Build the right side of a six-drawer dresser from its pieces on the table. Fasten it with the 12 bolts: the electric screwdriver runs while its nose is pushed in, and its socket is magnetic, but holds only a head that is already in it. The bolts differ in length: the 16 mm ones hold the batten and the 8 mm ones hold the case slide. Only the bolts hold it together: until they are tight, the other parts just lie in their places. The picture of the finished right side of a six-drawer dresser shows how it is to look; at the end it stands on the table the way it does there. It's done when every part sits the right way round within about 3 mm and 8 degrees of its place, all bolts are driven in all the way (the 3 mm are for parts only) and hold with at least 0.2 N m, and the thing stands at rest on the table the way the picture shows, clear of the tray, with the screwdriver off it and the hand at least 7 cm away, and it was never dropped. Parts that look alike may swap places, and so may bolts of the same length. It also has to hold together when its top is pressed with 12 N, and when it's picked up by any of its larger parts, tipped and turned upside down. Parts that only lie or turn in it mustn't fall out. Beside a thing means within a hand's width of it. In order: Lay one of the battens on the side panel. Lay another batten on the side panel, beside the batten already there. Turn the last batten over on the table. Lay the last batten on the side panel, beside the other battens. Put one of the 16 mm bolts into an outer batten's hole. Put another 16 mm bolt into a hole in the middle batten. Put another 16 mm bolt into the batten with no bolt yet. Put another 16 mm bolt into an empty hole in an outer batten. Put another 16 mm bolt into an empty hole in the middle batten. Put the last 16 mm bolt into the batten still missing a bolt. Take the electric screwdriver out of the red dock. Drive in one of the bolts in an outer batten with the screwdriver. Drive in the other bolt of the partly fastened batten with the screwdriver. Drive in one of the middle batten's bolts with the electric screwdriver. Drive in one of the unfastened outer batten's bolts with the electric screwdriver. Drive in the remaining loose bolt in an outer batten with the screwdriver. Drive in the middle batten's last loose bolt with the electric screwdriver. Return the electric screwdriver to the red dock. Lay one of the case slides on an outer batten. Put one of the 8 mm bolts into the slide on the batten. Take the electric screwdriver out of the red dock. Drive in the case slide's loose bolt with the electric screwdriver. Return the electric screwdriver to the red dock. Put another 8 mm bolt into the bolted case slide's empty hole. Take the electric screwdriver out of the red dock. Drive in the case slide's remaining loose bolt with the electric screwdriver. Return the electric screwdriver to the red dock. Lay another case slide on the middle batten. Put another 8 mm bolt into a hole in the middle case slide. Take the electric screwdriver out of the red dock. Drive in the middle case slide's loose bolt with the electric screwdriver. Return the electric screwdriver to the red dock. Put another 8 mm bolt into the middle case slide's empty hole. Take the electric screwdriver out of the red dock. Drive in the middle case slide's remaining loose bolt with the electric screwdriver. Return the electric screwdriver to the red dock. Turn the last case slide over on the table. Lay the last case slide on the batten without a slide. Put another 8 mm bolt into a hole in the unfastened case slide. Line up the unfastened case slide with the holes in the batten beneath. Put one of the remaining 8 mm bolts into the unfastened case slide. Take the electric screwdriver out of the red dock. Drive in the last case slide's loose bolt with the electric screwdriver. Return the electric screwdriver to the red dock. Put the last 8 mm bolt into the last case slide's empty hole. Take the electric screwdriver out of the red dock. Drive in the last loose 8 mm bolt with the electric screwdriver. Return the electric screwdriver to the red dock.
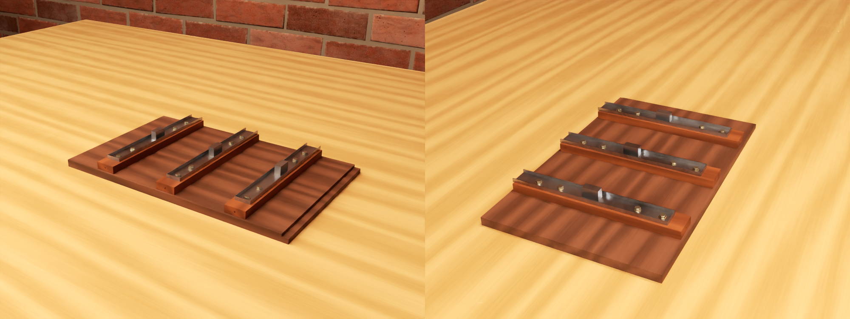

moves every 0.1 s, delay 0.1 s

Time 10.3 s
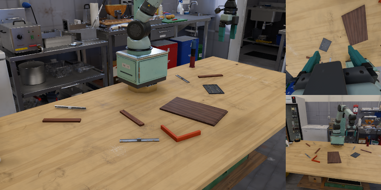C523 R615574605500600500424500435094e542488632

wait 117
R500497500
R500488500
R500479505500498499466
R501475519499493497500
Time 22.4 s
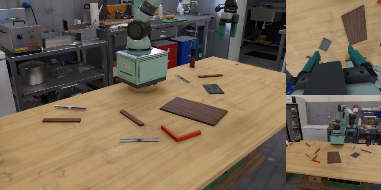C523 R615569605501600500425500434094e541487633

R501479533499488495500
R500489543499483493500
R499499548499481492500
R500502550499480491500
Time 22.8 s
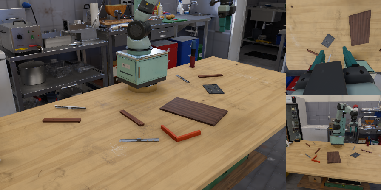C523 R615564623511599499443505418060e532482639

R501502549499480491500
R500505550499480491500
R498508549499481491500
R498508550499480491500
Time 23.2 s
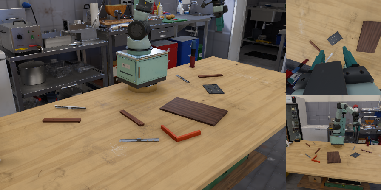C523 R615566644524597502471510405060e525479645

R499508547499480491500
R501511547500481491500
R502516548500481491500
R502519548500481491500
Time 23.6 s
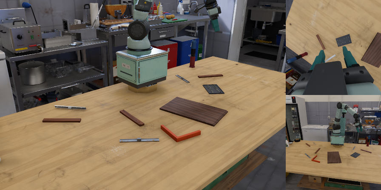C523 R615570663534594509497511401060e522478647

R501521548500481491500
R500523547501482491500
R499524544501484491500
R499527542501485492500
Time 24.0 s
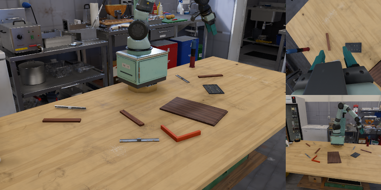C523 R615581685543588521528509405060e528480650

R499530541500485492500
R500533538500486493500
R500537536501488494500
R500540531501489494500
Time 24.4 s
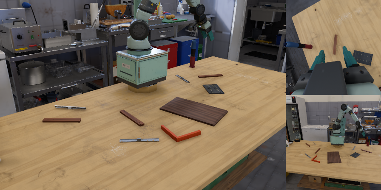C523 R615595703547583531549505413060e541486656

R499542527501490494500
R498546525501491495500
R498548523501493496500
R497549519501494496500
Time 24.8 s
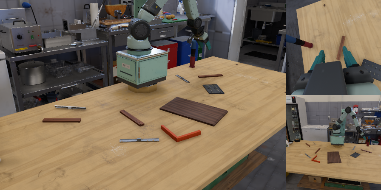C523 R614615714548579538560502420060e555497667

R497550515501495497500
R497550512500496498500
R497550510500497498500
R499545507
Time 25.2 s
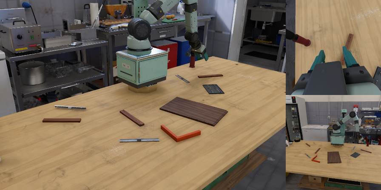C523 R613636720548577542565500424060e568514676

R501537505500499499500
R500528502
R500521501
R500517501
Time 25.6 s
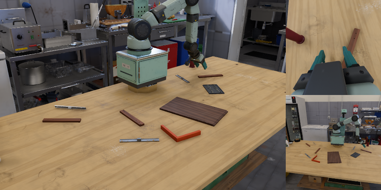C523 R613650721548577542566500425060e574525680

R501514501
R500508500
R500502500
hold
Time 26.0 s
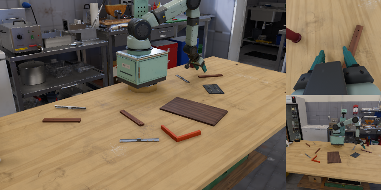C523 R613653721549577542566500425060e575529681

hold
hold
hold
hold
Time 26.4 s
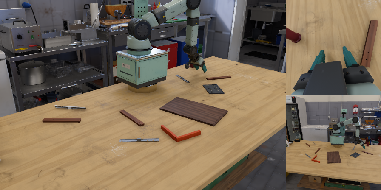C523 R613653721549577542566500425060e575529681

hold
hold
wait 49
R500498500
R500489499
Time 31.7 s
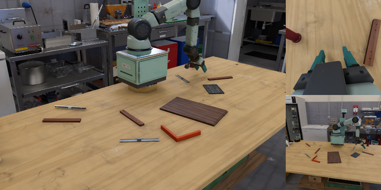C523 R613653721549577542566500425060e575529681

R502481496500499500500
R510476488500498500500
R519479480500498500500
R526492473500497500500
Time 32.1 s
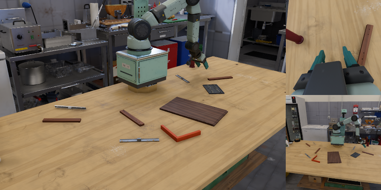C523 R617644716548577543568499426060e574521673

R526507473500497500500
R520517480500498500500
R512520490501498500500
R506519495
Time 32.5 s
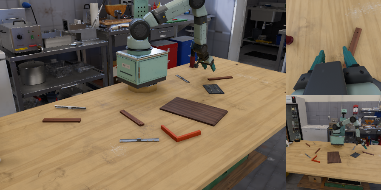C523 R626649708546577545570499429060e579525663

R501513499500500500500
R500506501
hold
hold
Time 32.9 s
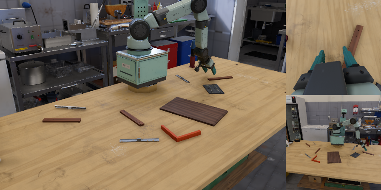C523 R627653708546576545570500429060e582531662

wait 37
R500500500500500500482
R502497499499502503500
R505494497497504506500
R510494494495508512500
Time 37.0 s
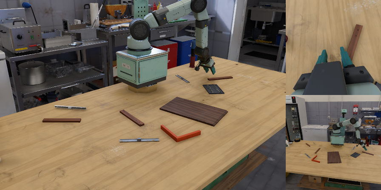C523 R628652707544579542568501427042e581529662

R515498491492512518500
R517501488490515520500
R517502487488516521500
R516503486488516521500
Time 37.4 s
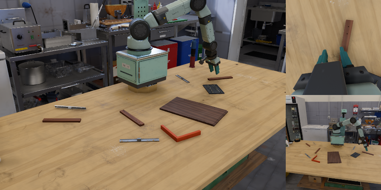C523 R635652702526594523550507414042e581529664

R516503487488517520500
R514504489488515517500
R511505492490512513500
R507508494493508508500
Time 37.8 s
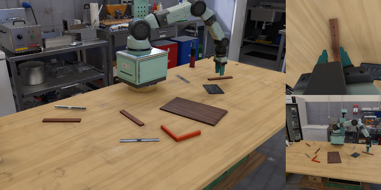C523 R641654698504600503529502404042e583540671

R503511497497504504500
R500508500499501501500
R500503499
hold
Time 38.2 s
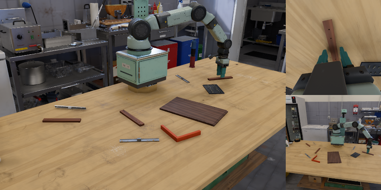C523 R642657697501600500525500403042e584545673

hold
R500500500
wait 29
R500504500
R500509501500500501500
R501511500
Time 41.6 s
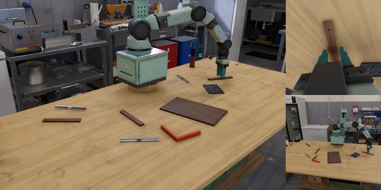C523 R642659697500600500525500403042e585547673

R501509500
R501505500
hold
hold
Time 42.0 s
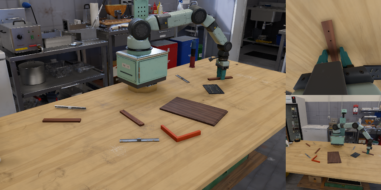C523 R642661697500600500525500403042e585549673

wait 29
R500500500500500500460
R500500500500500500460
R500500500500500500460
R500500500500500500472
hold
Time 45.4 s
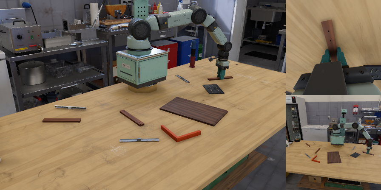C523 R642661697500600500525500403025e585549673

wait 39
R500493499
R500483498500501500500
R495477488500505500500
R489476473500509500500
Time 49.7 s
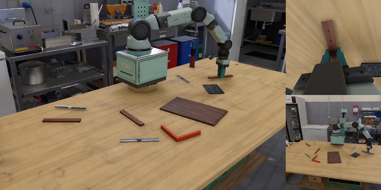C523 R641655695500600500522500402025e584543672

R485481462500513500500
R482487457500515501500
R479492455500517501500
R479494455500517500500
